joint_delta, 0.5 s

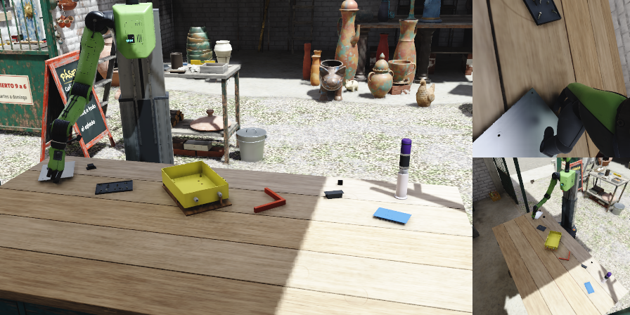R joints 18 17 61 -64 -22, 486 -374 772, -36 -44 -83, 89 11 -44, 22, tips 17 21 106, 17 73 107, 6 43 74, -10 40 66. Torso joints 821. Base. Camera 2491 176 1590, -92 11 -37, 13 99 -3

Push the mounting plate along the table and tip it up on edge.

R495502505484497501t500500500i500501500m500500500r500500500 B500500500
